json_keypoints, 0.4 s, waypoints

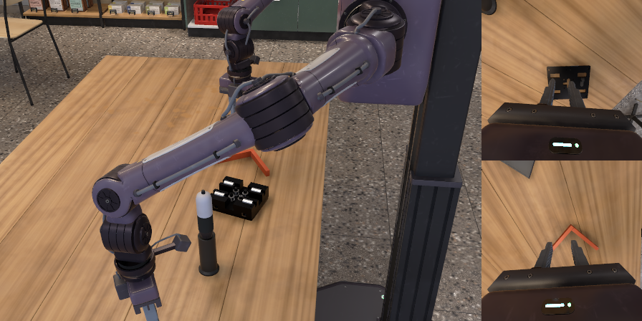R 402 -234 133, 0 0 -100, -96 28 0, 36. L 446 516 100, -9 -4 -100, -46 89 1, 26. Base. Camera 144 1197 896, 15 -83 -53, -99 -16 -3
{"right": {"points": [402.4, -233.6, 253.5, 429.4, -242.0, 133.5, 375.1, -226.3, 133.5]}, "left": {"points": [456.6, 520.4, 219.1, 435.5, 536.1, 99.8, 456.8, 495.3, 99.5]}, "base": [0.0, 0.0, 0.000]}

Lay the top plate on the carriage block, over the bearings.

{"right": {"points": [402.3, -233.2, 252.8, 429.1, -241.6, 132.7, 374.8, -225.9, 132.8]}, "left": {"points": [426.1, 570.8, 192.2, 412.6, 589.9, 72.3, 438.3, 551.7, 72.2]}, "base": [0.1, 0.0, 0.000]}
